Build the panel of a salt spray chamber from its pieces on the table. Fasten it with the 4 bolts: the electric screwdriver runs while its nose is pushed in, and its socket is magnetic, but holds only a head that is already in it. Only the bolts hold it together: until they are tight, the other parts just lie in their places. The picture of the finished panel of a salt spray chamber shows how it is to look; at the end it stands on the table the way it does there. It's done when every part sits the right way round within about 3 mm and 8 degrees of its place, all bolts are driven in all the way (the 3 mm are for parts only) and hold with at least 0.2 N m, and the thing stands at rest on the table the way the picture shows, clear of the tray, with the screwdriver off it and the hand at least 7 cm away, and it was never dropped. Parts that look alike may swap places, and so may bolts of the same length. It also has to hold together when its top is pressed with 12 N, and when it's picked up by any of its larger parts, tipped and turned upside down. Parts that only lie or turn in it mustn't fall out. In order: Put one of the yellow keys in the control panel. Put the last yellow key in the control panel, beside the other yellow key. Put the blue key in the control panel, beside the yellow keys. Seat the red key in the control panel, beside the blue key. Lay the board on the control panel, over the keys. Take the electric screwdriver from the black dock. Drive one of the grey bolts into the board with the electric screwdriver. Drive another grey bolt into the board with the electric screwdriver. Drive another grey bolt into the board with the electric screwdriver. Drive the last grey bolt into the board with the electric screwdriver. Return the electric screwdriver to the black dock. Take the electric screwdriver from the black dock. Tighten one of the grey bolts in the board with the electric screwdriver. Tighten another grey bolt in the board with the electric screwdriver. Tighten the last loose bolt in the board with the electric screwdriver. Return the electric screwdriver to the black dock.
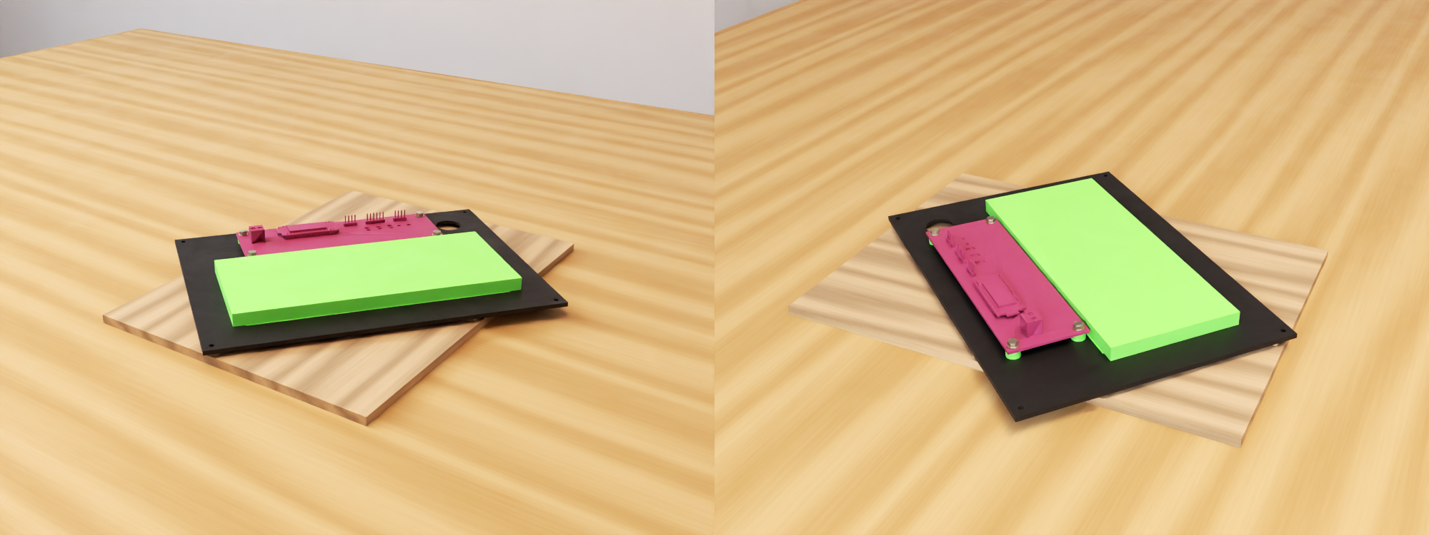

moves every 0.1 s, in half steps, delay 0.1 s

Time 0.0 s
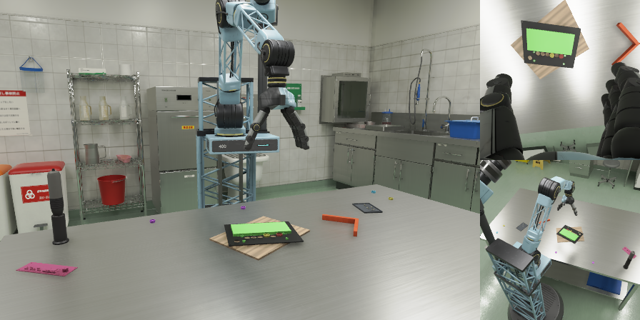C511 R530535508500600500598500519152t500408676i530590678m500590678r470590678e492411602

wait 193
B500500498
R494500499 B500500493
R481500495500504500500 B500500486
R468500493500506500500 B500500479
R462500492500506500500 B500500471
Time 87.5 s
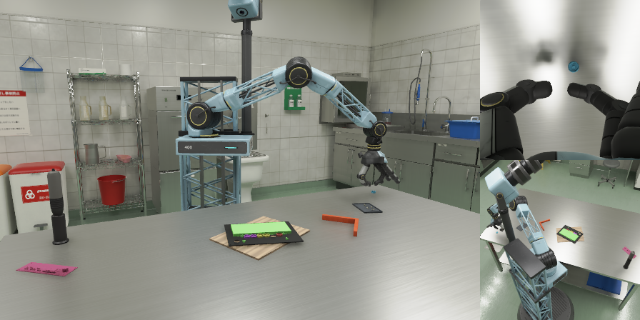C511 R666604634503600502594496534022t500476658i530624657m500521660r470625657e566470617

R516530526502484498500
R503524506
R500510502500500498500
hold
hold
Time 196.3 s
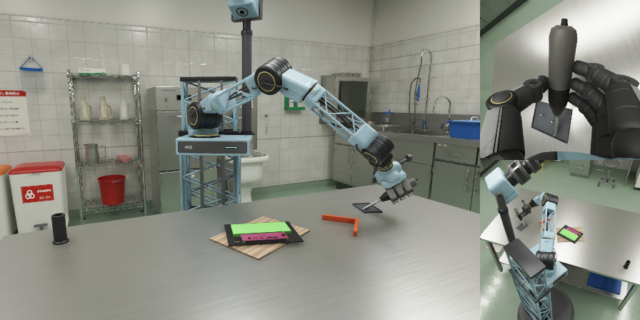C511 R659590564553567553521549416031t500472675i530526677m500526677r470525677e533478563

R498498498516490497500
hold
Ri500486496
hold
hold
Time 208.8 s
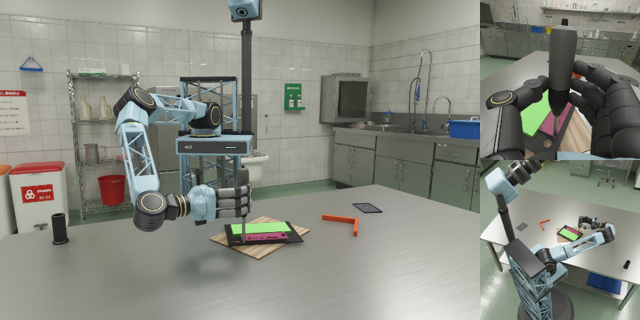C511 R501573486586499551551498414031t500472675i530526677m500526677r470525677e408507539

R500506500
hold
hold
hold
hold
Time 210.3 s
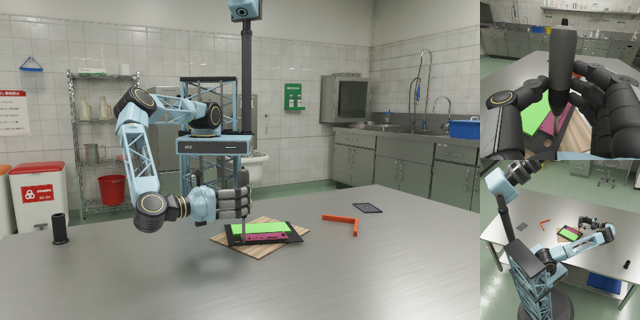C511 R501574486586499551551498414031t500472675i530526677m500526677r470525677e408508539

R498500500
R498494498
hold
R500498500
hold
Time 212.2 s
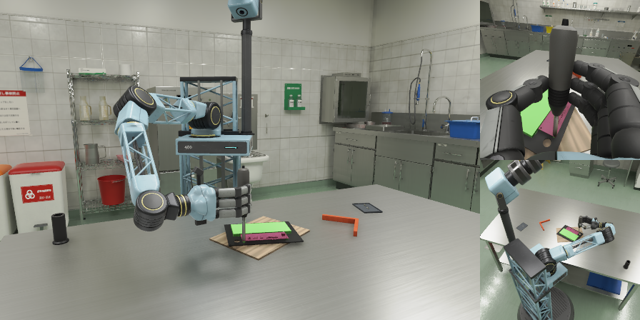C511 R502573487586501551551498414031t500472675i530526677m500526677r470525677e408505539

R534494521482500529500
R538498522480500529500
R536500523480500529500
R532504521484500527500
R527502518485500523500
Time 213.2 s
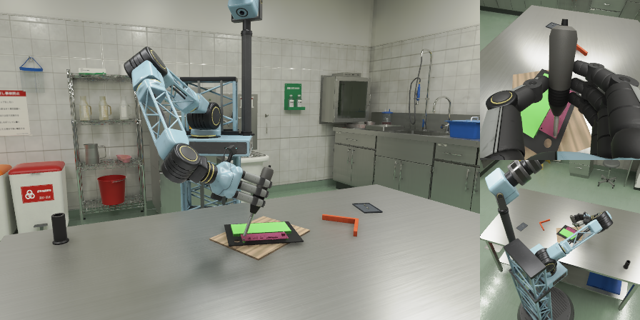C511 R515571495578541546552497414031t500472675i530526677m500526677r470525677e418472544

hold
hold
hold
R500498500
hold
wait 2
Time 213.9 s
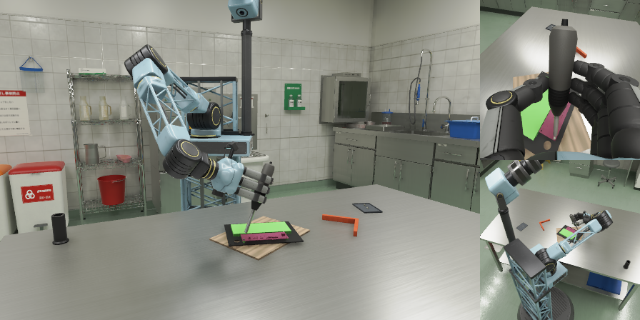C511 R516569495578541546552497415031t500472675i530526677m500526677r470525677e418471545

hold
R500498500500500502500
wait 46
R500496502500498500500
R509488509500494500500
R523482519498490502500
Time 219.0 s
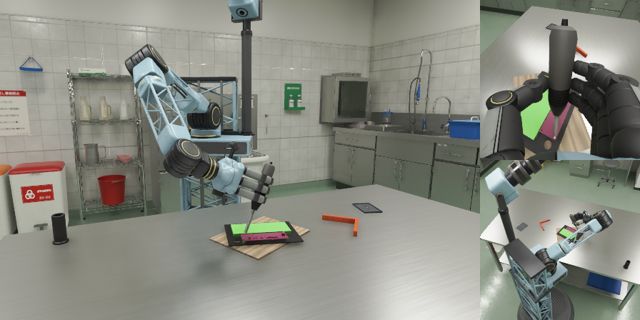C511 R516569495578542546552498415031t500472675i530526677m500526677r470525677e419471545

R546484537497482505500
R565492554495472507500
R579496560493468509500
R585494561493466509500
R585494563493466509500
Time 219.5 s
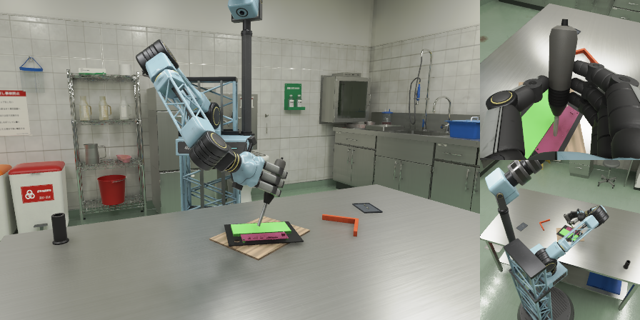C511 R529567506566547559567498426031t500472675i530526677m500526677r470525677e431467543

R586496567493466509500
R582498572493466509500
R579498572493466509500
R576498571491466509500
R576496569491466509500
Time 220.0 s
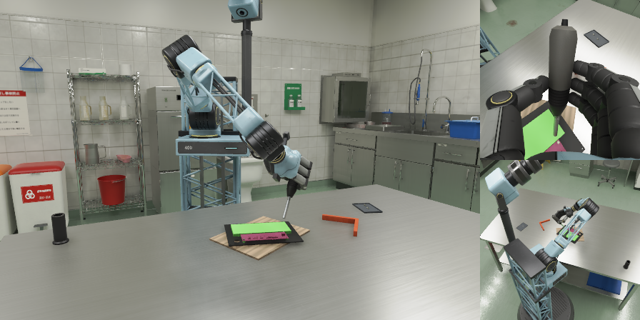C511 R550567525541556572587500450031t500472675i530526677m500526677r470525677e454463542

R576500567491466509500
R576506567491466508500
R574508571491466508500
R575508575491466508500
R575510575489466508500
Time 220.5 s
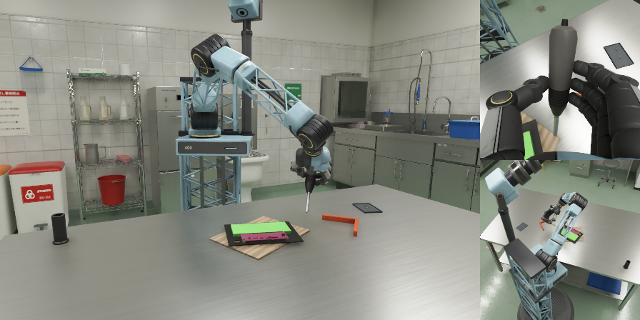C511 R569569543513564576598505480031t500472675i530526677m500526677r470525677e479462544

R573512575489466508500
R571512576489468508500
R567514574489468508500
R567516576489466506500
R569516576489466506500
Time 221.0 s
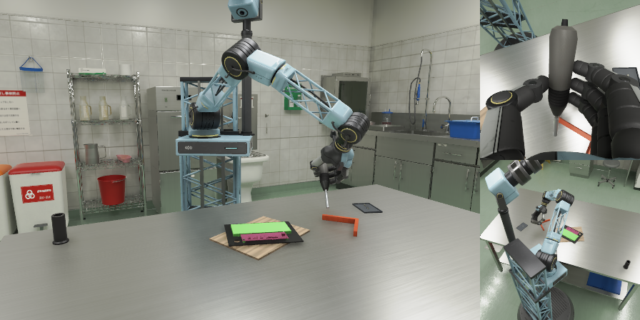C511 R587573563485571569599512509031t500472675i530526677m500526677r470525677e506464552

R569516578489468506500
R569516578489468506500
R565520579489468506500
R564524581486468504500
R564524581486468504500
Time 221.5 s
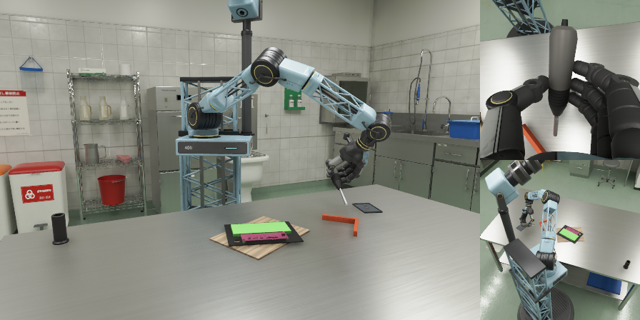C511 R605578583462575554591519537031t500472675i530526677m500526677r470525677e532470566

R566524581486468504500
R561524577486468504500i500485495
R554524568488472502500
R535524541492482501500
R518524513
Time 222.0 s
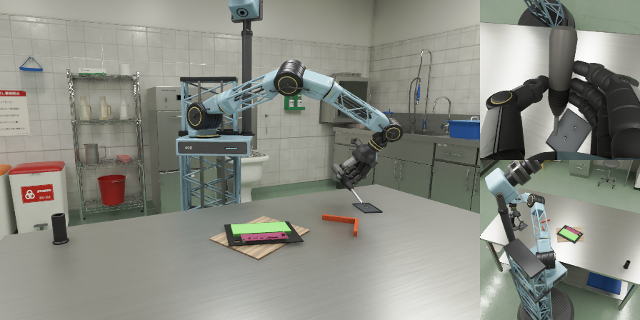C511 R620586603447578532576528558031t500472675i530526677m500526677r470525677e554479586

R506516497
hold
hold
hold
hold
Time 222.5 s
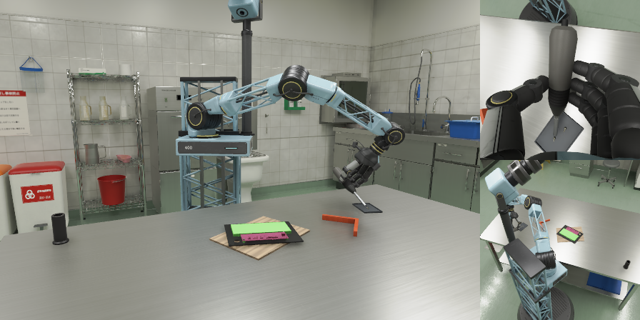C511 R623589605445579529574529560031t500472675i530526677m500526677r470525677e557483588

hold
hold
hold
R498496500500498500500
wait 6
R502498498
R503502491
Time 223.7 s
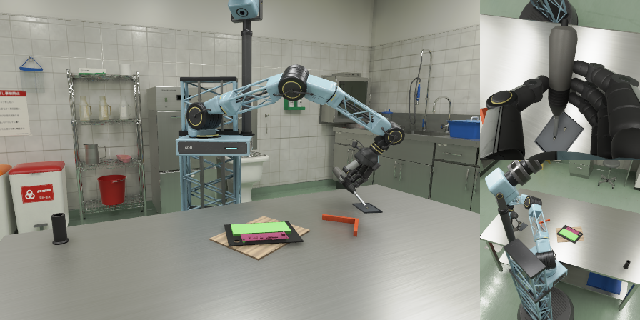C511 R623589605445579529574529561031t500472675i530526677m500526677r470525677e557483588

R504504489
R504502489
R503498493
R501498496
R501500496
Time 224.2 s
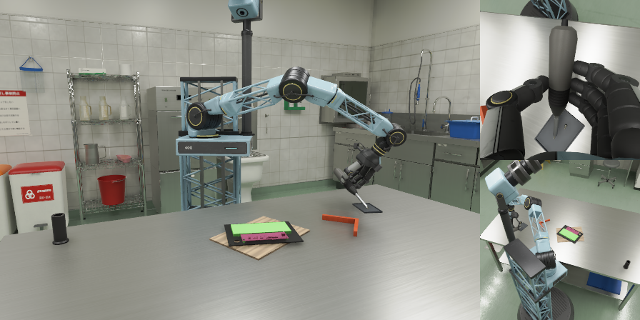C511 R624590602445579529574529561031t500472675i530526677m500526677r470525677e558485588

R503500493
R503500491
R506498485
R507498481
R507498479
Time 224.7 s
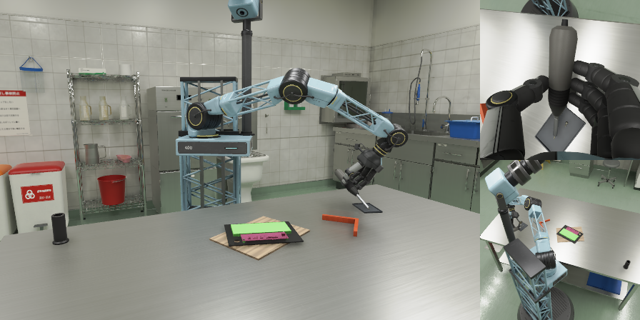C511 R624591601445579529574529561031t500472675i530526677m500526677r470525677e558486588

R507498481
R509496480
R509496482
R510498484500498500500
R512498488500494500500
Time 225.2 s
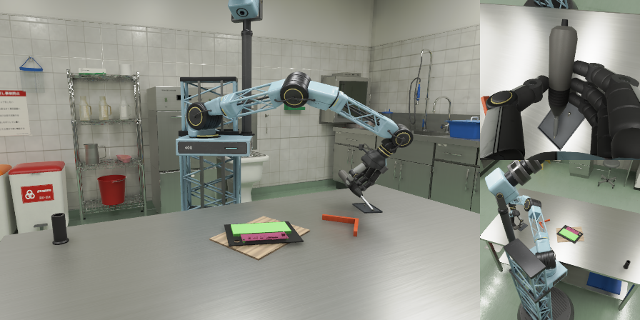C511 R627591595445579529574529561031t500472675i530526677m500526677r470525677e559490588

R515498494500492500500
R514498500500492500500
R512498502500494500500
R508498501
hold
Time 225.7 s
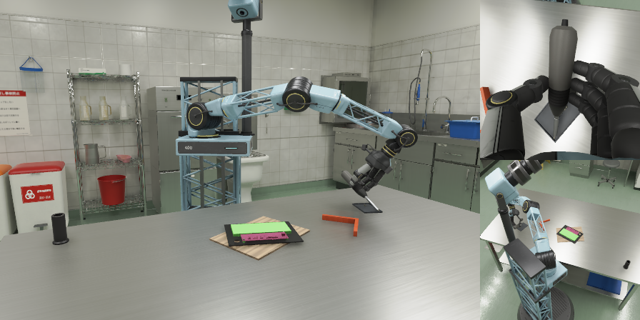C511 R631591594444579526570529565031t500472675i530526677m500526677r470525677e563495591

hold
hold
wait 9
R500498500
R502498498502502498500
R499496496503504495500
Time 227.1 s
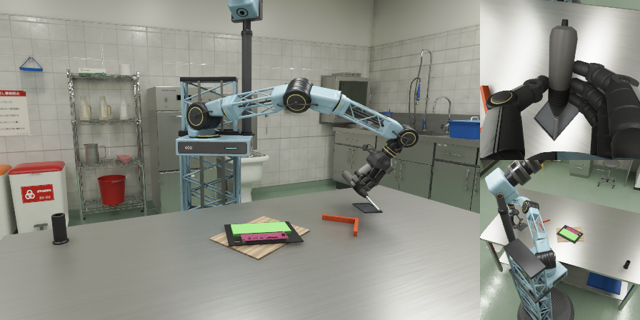C511 R631591593444579525570529565031t500472675i530526677m500526677r470525677e563495592

R497494496507508491500
R497496496510510484500
R497494494509514482500
R497494494511514480500r500484495
R497496494511514482500
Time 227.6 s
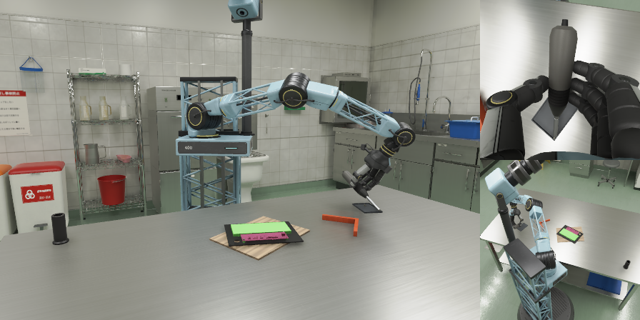C511 R631591593454582533577519561031t500472675i530526677m500526677r470525677e557490585

R495496495510512484500
R497496494506508489500
hold
R502496498498498502500
R504496499496492511500
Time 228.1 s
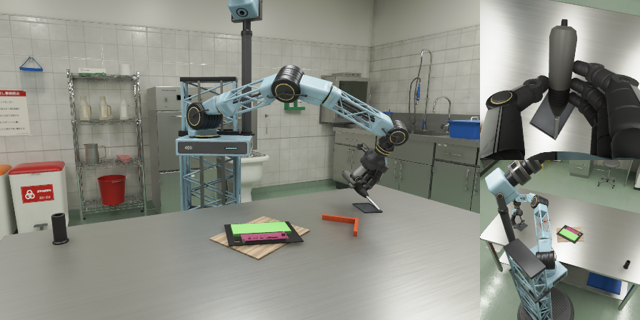C511 R631591592466584542583506555031t500472675i530526677m500526677r470525677e549485577

R504498501493488517500
R505500503489486520500
R504498501487484520500
R506498501487484522500
R504498501487484522500
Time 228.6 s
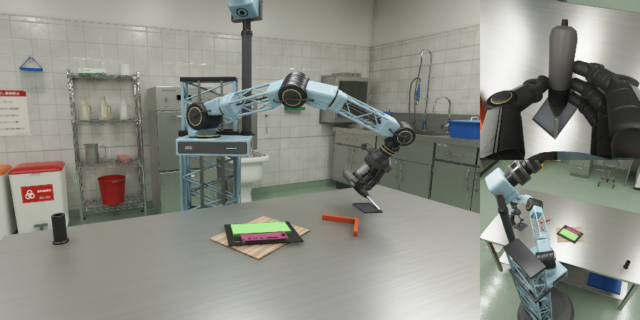C511 R631590592451581532576521562031t500472675i530526677m500526677r470525677e559491586

R504500501487484522500
R504498501487484520500
R502498502489486518500
R502498500492490511500
R500498500497496507500r500483494
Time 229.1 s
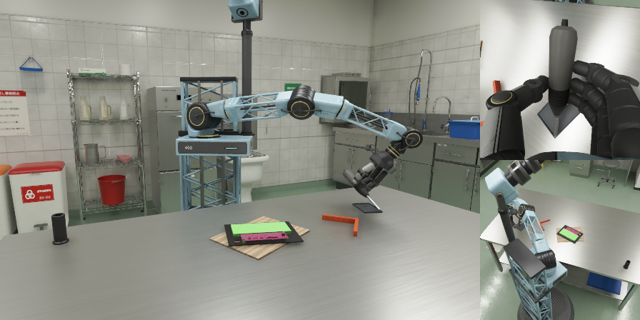C511 R632590593434573516562540568031t500472675i530526677m500526677r470525677e569504601

hold
hold
hold
hold
hold
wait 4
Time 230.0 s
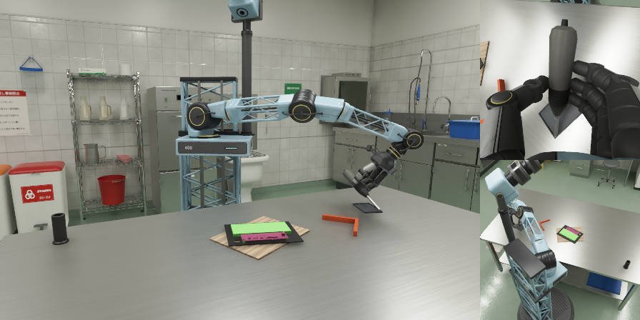C511 R632590593432572514559543568031t500472675i530526677m500526677r470525677e570506603

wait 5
R494490501
R484474503498498500500
R466466487496492503500
R441468461495484509500
R425476437496480511500
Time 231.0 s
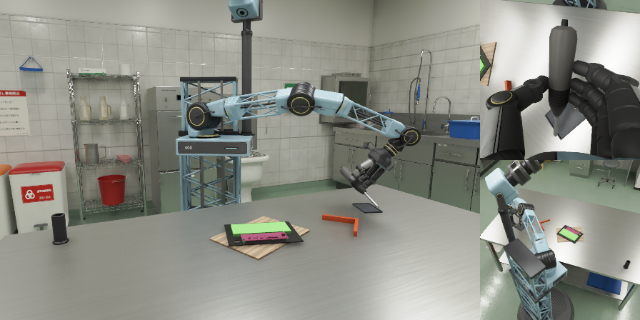C511 R627586591430571510556545570031t500472675i530526677m500526677r470525677e568499601

R422480430496480513500e467448461
R422478432496478515500
R426478433496478515500
R426476433497478517500
R420476432499478516500e479452495
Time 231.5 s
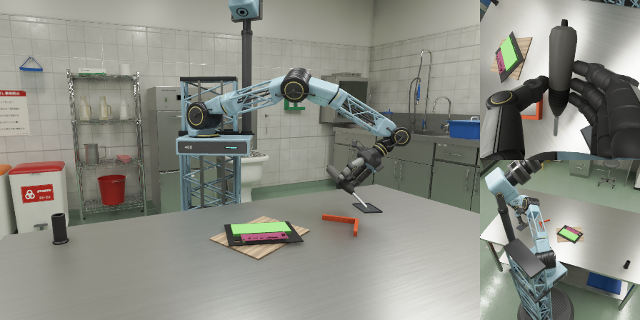C511 R607581572422562493535553577031t500472675i530526677m500526677r470525677e560485592

R418478432499478518500
R419476436499478518500
R421478436501480518500e476460490
R418478434503480520500e485458506
R417474434503480522500
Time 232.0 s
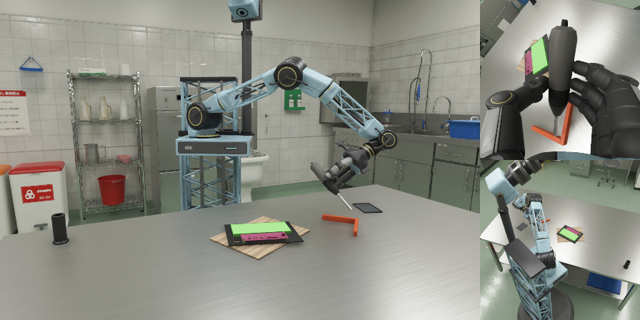C511 R585576554416549478511556582031t500472675i530526677m500526677r470525677e554473589

R417474436503478522500
R415476435505478521500
R416478441506480523500
R414480443506482523500
R414480441508480525500
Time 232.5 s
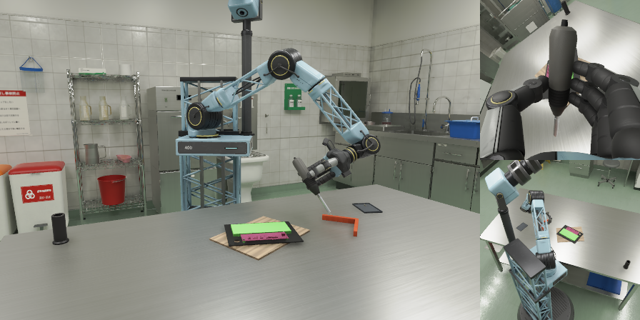C511 R565570539413535465487553584031t500472675i530526677m500526677r470525677e547464587

R412480441510480525500
R410484442510482525500
R408484444510482527500
R406486442513482528500
R408488442515482528500
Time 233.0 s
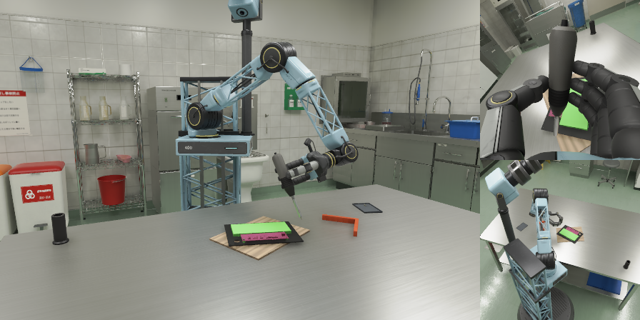C511 R539566521415518451460538583031t500472675i530526677m500526677r470525677e540458582

R408490442517482528500
R408494444517482528500
R408500446517484528500
R409504450519484527500
R410506454519486527500e471504470
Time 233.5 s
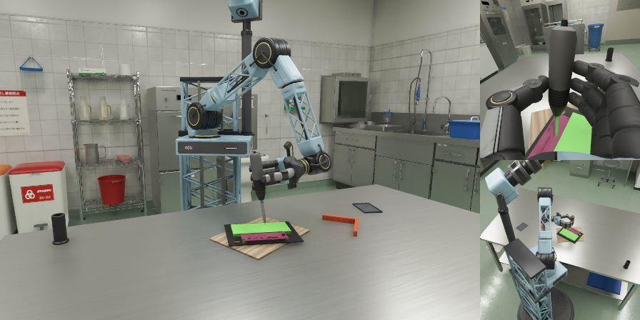C511 R518564507420506441442516580031t500472675i530526677m500526677r470525677e532456577

R428514465514488522500
R460528478508492513500
R491526493
R500512500
R498502500500500500500
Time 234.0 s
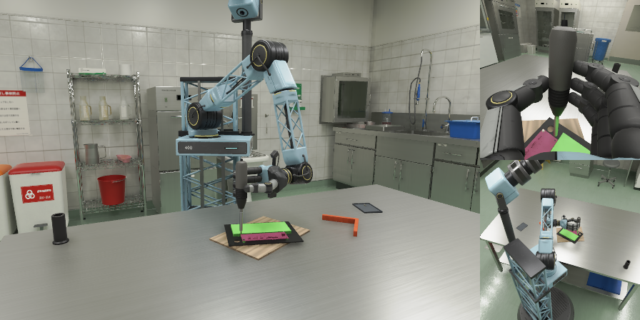C511 R504569499425500434434498575031t500472675i530526677m500526677r470525677e529459571

hold
hold
hold
hold
hold
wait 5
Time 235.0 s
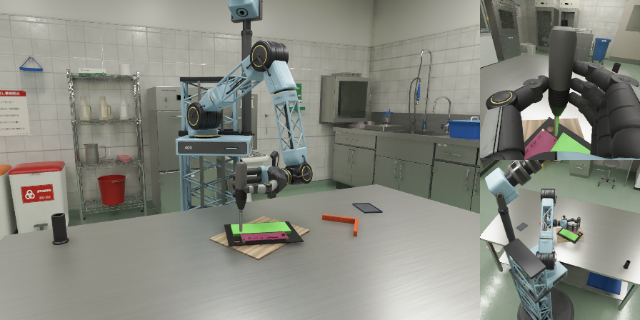C511 R503569499425500434434497575031t500472675i530526677m500526677r470525677e529460571

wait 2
R500498502
R502500502
R505502503
R505502505m500483494
R505502505
hold
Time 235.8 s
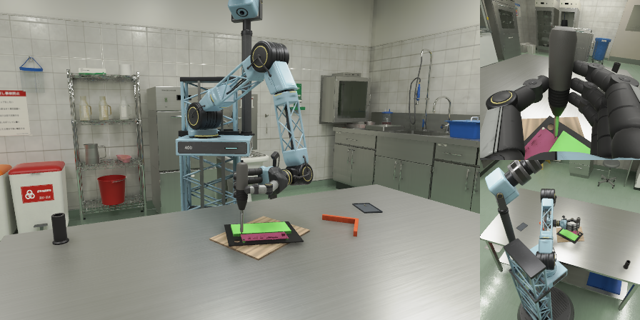C511 R504570500425500434434497575031t500472675i530526677m500526677r470525677e530460571

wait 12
Ri500486496
hold
R500500500
R500502500
R500502502
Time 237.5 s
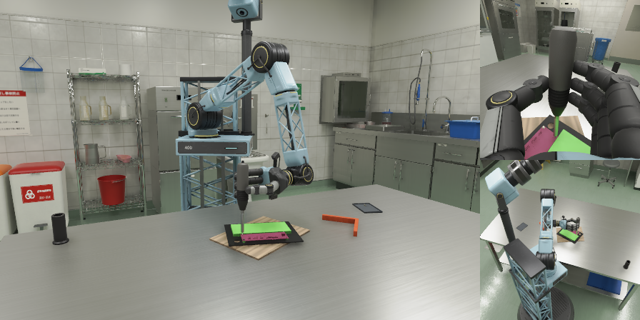C511 R505571500425500434434497575030t500472675i530526677m500526677r470525677e530461571

R500502502
hold
hold
hold
hold
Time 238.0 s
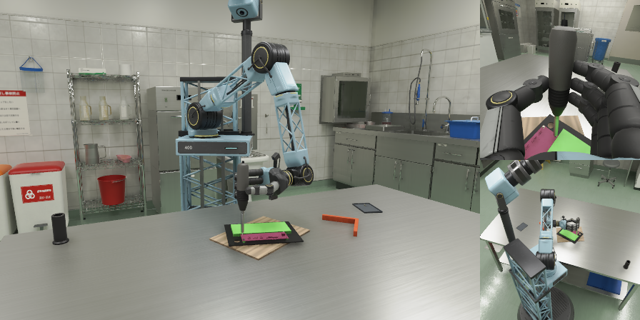C511 R505571500425500434434498575031t500472675i530526677m500526677r470525677e531461571

hold
hold
hold
hold
hold
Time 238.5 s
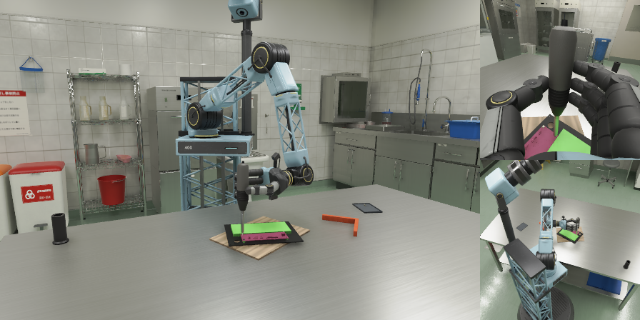C511 R505571500425500434434497575031t500472675i530526677m500526677r470525677e531461571

hold
hold
hold
hold
hold
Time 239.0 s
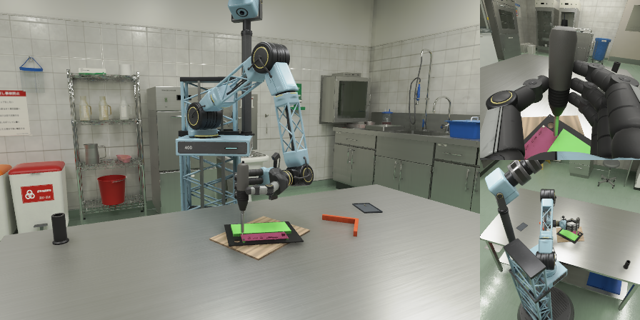C511 R505571500425500434434498575031t500472675i530526677m500526677r470525677e531461571

hold
R500498500
R500496500
hold
hold
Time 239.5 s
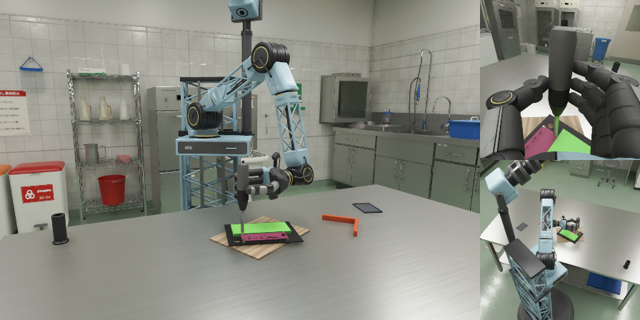C511 R505571500425500434434497575031t500472675i530526677m500526677r470525677e530461571

hold
hold
hold
hold
hold
